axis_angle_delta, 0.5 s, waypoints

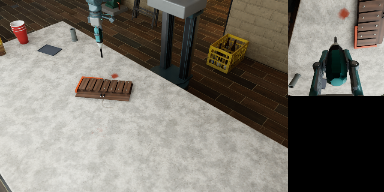R 748 59 239, 1 0 -100, 84 54 1, 33. Base. Camera 1465 1122 936, -52 -51 -68, -70 72 0

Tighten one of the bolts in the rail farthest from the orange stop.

position: 3.8 20.4 -2.6; rotation: 0.15 -0.06 0.99 3.2; gripper: 1.5
